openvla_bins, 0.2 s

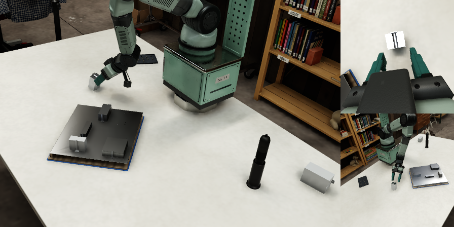R -291 -149 1695, -60 36 71, 57 -43 70, 55. Camera 1687, 7 -82 -57

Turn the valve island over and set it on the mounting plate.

126 129 131 138 120 138 149
